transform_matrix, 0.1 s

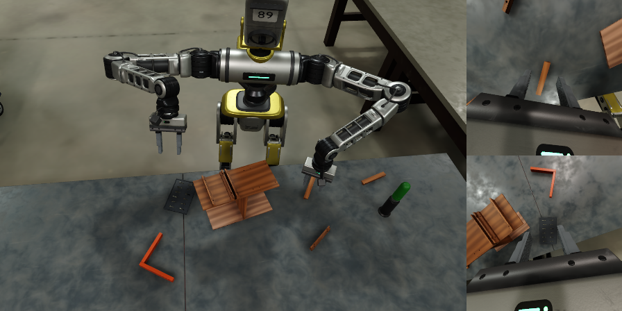R 407 -291 1062, 43 0 -90, 0 -100 0, 50. L 385 232 865, 2 0 -100, -36 -93 -1, 50. Base. Camera 1067 -77 1880, -62 0 -78, -4 100 3
right matrix: 0.904 -0.004 0.427 0.407 -0.002 -1.000 -0.003 -0.291 0.427 0.002 -0.904 1.062; gripper: 0.050
left matrix: 0.932 -0.361 0.025 0.385 -0.361 -0.932 0.001 0.232 0.023 -0.010 -1.000 0.865; gripper: 0.050
base: 0.000 0.000 0.000

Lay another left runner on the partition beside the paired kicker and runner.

right matrix: 0.904 -0.004 0.427 0.407 -0.003 -1.000 -0.003 -0.291 0.427 0.001 -0.904 1.062
left matrix: 0.925 -0.380 0.005 0.383 -0.380 -0.925 -0.002 0.226 0.006 0.000 -1.000 0.845
